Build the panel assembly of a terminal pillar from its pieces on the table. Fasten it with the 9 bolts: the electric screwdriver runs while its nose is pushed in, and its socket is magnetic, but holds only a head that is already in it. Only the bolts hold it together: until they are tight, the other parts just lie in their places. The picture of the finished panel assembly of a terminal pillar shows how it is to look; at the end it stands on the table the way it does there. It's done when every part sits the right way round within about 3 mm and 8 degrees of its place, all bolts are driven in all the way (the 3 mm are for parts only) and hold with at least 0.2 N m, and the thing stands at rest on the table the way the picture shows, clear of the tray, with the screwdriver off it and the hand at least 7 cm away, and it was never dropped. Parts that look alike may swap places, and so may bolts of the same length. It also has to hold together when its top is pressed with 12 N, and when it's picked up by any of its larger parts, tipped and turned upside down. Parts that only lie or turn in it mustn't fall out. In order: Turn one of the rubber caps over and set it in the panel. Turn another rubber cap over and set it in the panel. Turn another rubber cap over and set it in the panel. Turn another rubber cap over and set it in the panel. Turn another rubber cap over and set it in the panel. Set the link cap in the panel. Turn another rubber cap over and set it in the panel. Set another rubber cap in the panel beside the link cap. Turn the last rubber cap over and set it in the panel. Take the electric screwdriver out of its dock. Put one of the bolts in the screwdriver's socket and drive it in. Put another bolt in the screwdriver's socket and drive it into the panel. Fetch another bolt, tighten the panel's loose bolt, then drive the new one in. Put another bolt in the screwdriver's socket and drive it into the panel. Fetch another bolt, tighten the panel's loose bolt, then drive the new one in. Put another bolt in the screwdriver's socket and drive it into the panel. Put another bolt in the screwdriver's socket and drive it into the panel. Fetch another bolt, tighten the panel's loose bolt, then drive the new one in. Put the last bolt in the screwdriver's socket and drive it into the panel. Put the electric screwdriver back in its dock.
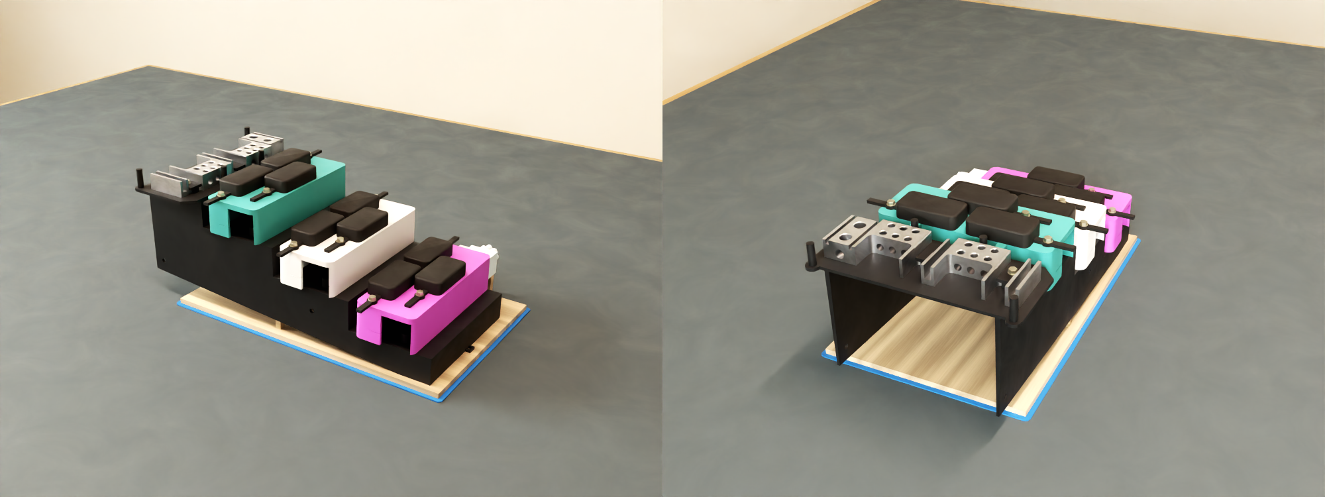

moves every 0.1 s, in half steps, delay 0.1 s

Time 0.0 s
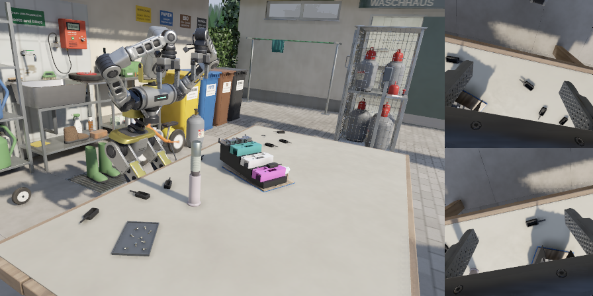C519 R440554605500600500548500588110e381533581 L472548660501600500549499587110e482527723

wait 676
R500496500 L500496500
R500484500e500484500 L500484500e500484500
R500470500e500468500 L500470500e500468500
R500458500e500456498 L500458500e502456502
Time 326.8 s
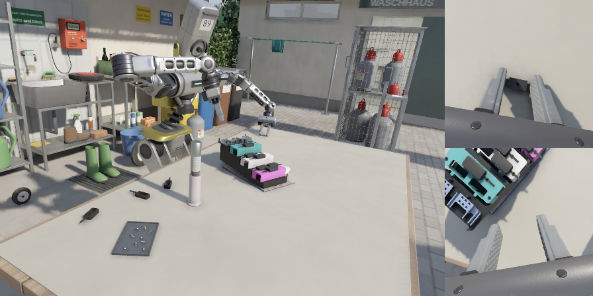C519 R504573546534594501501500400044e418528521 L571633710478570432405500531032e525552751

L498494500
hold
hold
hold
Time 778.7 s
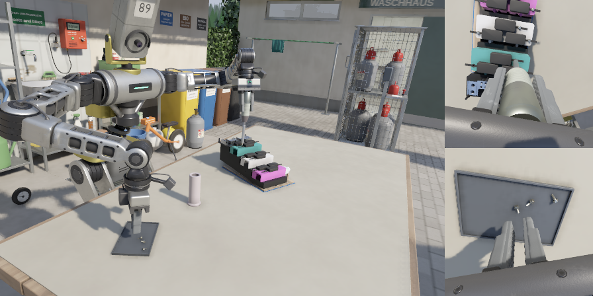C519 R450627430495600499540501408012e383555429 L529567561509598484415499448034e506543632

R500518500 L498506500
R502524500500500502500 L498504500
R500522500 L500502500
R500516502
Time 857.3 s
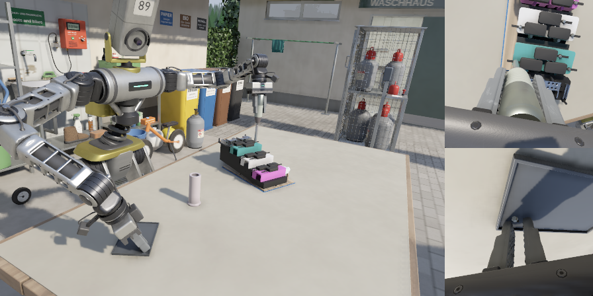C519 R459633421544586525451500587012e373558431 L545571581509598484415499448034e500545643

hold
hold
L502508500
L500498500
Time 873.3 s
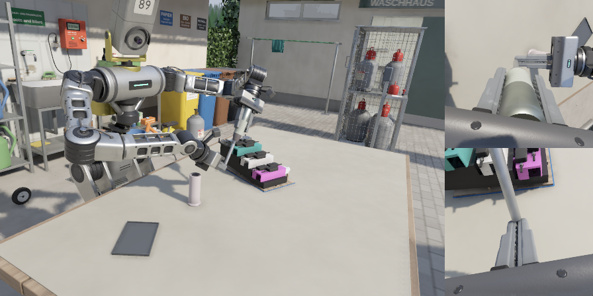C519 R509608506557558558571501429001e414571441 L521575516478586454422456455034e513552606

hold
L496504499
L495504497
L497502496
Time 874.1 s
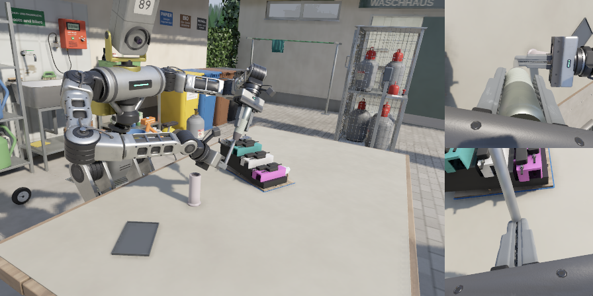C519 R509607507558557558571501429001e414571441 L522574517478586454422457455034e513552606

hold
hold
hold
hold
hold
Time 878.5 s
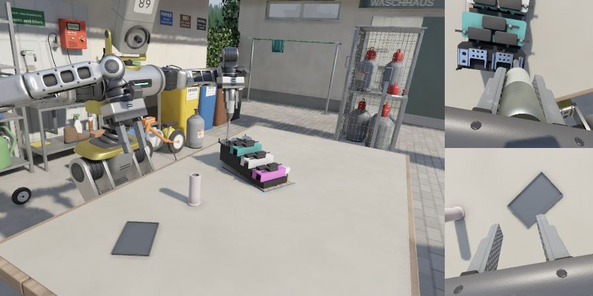C519 R447574444530594484450501413044e365542431 L513567572509598485415499448034e498543645

R500500500500500502497
hold
R500500500500500500500
hold
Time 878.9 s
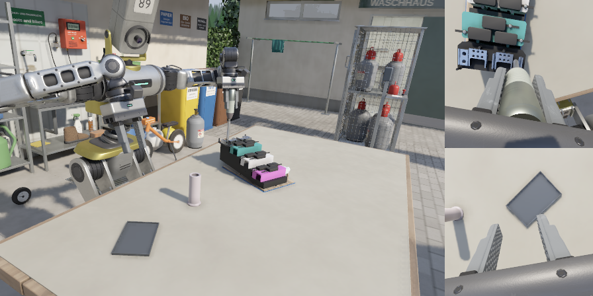C519 R447574444529594484450500413045e365541431 L513567572509598485415499448034e498543645

hold
hold
hold
hold
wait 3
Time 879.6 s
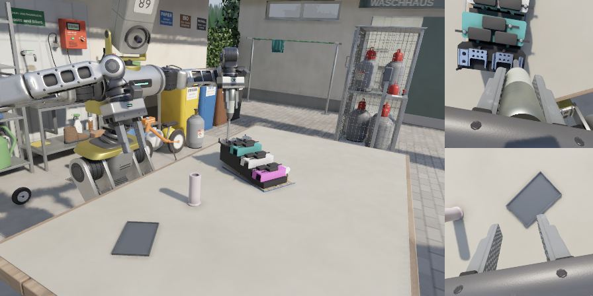C519 R447574444529594484450500413045e365541431 L513567572509598485415499448034e498543645

hold
hold
hold
hold
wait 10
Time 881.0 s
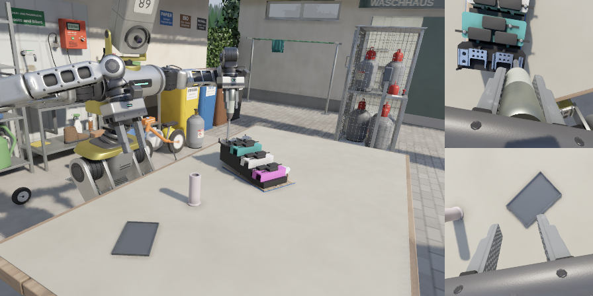C519 R447574444529594484450500413045e365541431 L513567572509598485415499448034e498543645

hold
hold
hold
hold
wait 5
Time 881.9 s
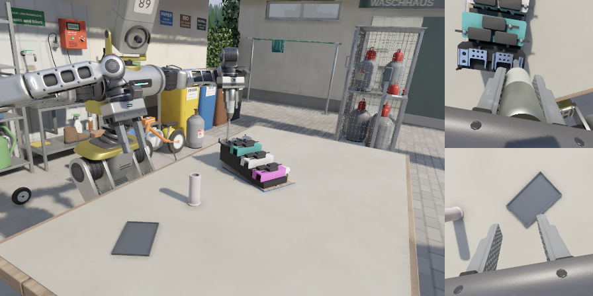C519 R447574444529594484450500413045e365541431 L513567572509598485415499448034e498543645

hold
hold
hold
hold
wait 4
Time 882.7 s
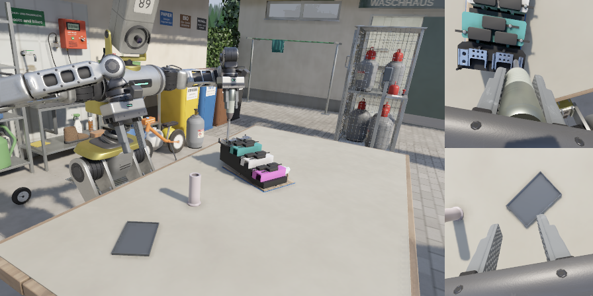C519 R447574444529594484450500413045e365541431 L513567572509598485415499448034e498543645

hold
hold
hold
hold
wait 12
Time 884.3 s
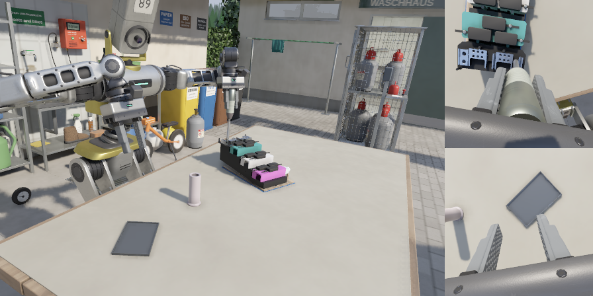C519 R447574444529594484450500413045e365541431 L513567572509598485415499448034e498543645

hold
hold
hold
hold
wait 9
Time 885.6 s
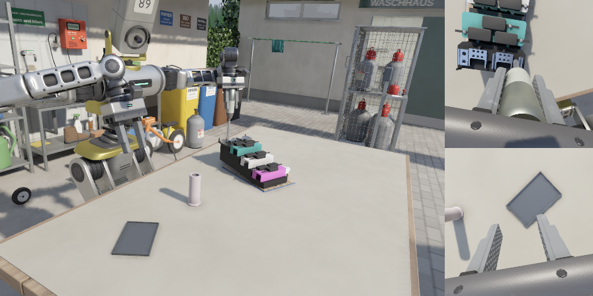C519 R447574444529594484450500413045e365541431 L513567572509598485415499448034e498543645

hold
hold
hold
hold
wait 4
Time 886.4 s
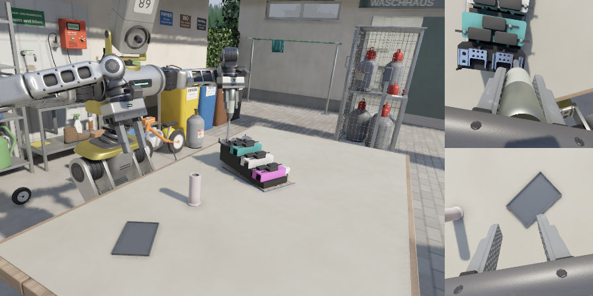C519 R447574444529594484450500413045e365541431 L513567572509598485415499448034e498543645

hold
hold
hold
hold
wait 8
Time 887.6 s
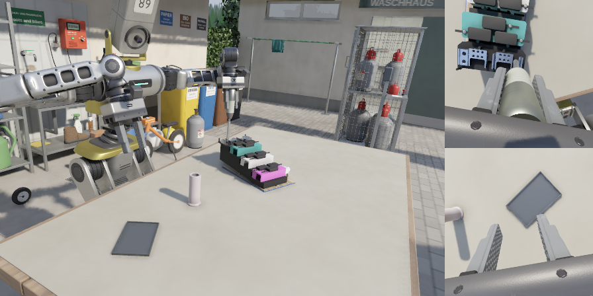C519 R447574444529594484450500413045e365541431 L513567572509598485415499448034e498543645

hold
hold
hold
hold
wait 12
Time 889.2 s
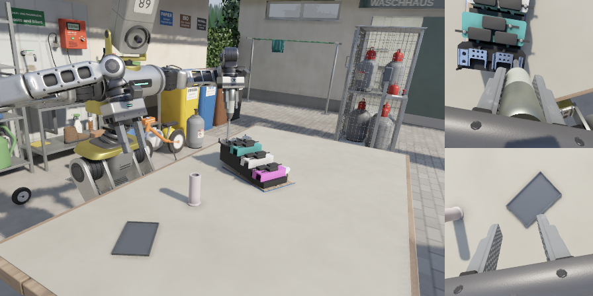C519 R447574444529594484450500413045e365541431 L513567572509598485415499448034e498543645

hold
hold
hold
hold
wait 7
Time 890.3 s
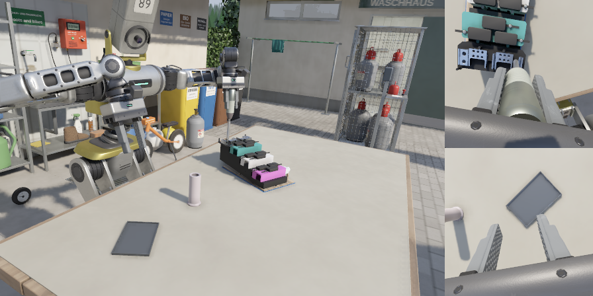C519 R447574444529594484450500413045e365541431 L513567572509598485415499448034e498543645

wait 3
L500500500
L502504500
L502504498
L502502498
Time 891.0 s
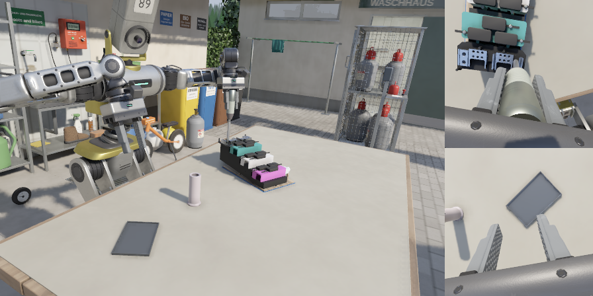C519 R447574444529594484450500413045e365541431 L513568572509598485415499448034e498543646

hold
hold
L498498500
L498500502
hold
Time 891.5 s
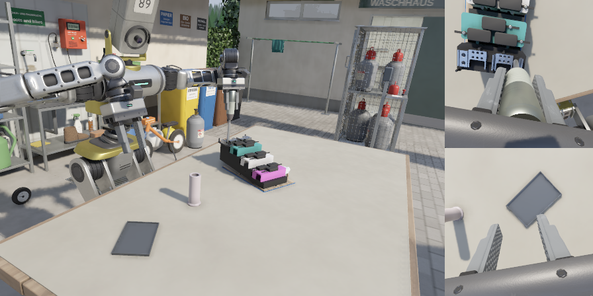C519 R447574444529594484450500413045e365541431 L513568572509598485415499448034e498543645

L500500500
L500502498
L500504498
hold
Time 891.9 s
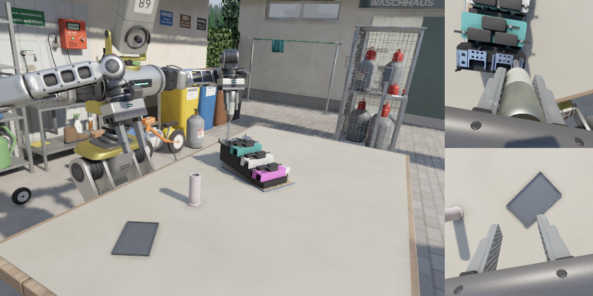C519 R447574444529594484450500413045e365541431 L514569572509598485415499448034e498543646

hold
hold
hold
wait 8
L500500500
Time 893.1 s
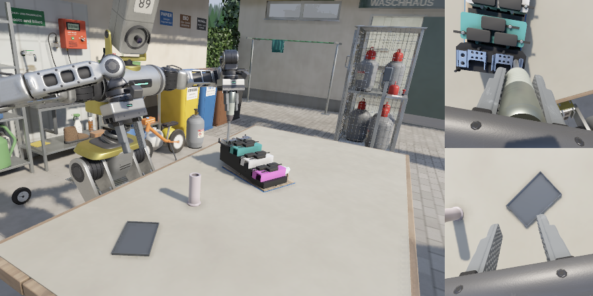C519 R447574444529594484450500413045e365541431 L514569572509598485415499448034e498543646

L500506500
L500510500
L498512500
L498516500
